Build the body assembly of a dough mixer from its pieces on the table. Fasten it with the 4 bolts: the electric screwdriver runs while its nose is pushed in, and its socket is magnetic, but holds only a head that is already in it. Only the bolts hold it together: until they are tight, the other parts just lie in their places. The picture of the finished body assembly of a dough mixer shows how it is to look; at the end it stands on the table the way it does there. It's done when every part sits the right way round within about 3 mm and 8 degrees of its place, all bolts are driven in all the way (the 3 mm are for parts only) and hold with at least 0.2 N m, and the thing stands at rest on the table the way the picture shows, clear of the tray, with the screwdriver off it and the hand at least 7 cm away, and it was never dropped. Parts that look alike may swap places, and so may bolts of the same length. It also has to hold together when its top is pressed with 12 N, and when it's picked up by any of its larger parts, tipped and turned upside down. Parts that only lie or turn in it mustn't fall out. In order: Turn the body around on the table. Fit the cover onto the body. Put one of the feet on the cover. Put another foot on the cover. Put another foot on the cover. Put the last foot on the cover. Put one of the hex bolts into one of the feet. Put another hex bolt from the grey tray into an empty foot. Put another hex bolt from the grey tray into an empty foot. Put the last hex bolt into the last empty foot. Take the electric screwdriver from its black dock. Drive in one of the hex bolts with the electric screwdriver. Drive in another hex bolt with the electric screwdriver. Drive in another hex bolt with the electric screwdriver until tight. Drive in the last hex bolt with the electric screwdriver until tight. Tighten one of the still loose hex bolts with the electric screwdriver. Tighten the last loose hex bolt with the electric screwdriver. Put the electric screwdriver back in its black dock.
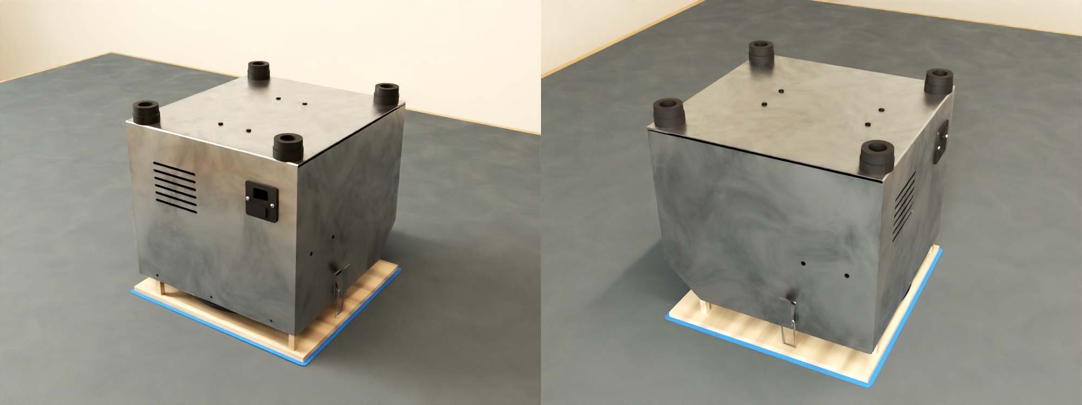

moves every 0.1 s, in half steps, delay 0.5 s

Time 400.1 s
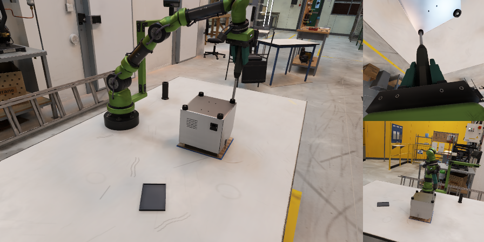C527 R558551493524593527426500567033e475527500

hold
R498500499
R497496501
R497496501
R497496501
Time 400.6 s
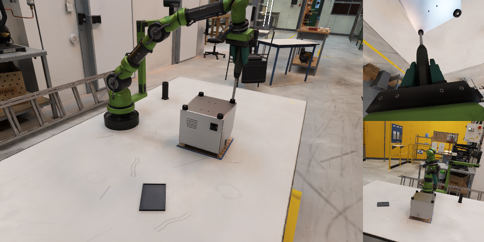C527 R558551493524593527426500567033e475526500

hold
R500498500
R500500500
R498502499
R498502499
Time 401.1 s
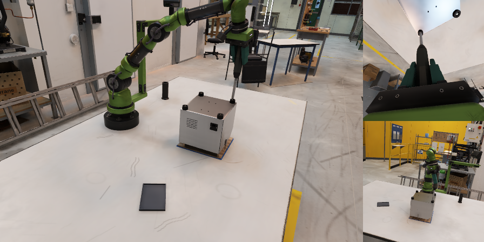C527 R557551493524593527426499567033e475526500

hold
R500504500
hold
hold
hold
hold
